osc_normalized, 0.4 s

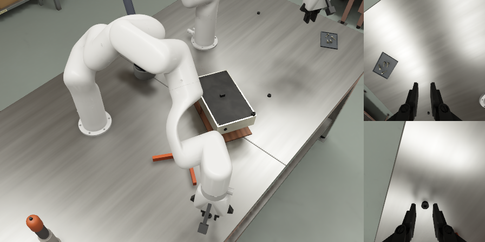R 626 -328 42, 0 0 -100, -93 -38 0, 32. L 430 560 199, 0 0 -100, -46 -89 0, 23. Camera 857 -725 1065, -41 46 -79, 74 67 0

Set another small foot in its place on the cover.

[-0.027, 0.053, -0.032, -0.165, -0.066, 0.001, 0.29, 0.000, 0.000, 0.000, 0.000, 0.000, 0.000, 0.49]
